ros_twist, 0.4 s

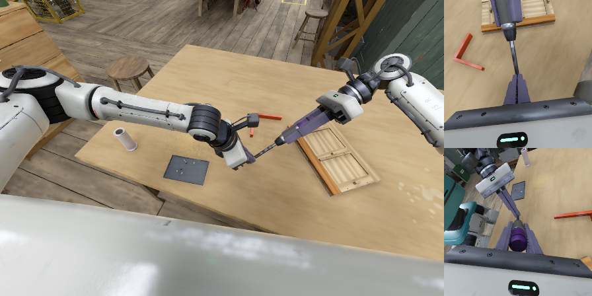R 458 -147 158, -31 68 -66, 87 -6 -48, 29. L 413 -48 75, 22 -48 -85, -91 -42 0, 2. Base. Camera 140 10 541, 54 8 -84, 14 -99 0

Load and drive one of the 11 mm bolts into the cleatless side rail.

right_twist: {linear: {x: 0.000, y: 0.000, z: 0.000}, angular: {x: 0.00, y: 0.00, z: 0.00}}
right_gripper: {position: 0.000}
left_twist: {linear: {x: 0.000, y: 0.001, z: 0.001}, angular: {x: 0.01, y: 0.01, z: 0.01}}
left_gripper: {position: 0.016}
cmd_vel: {linear: {x: 0.000, y: 0.000}, angular: {z: 0.000}}
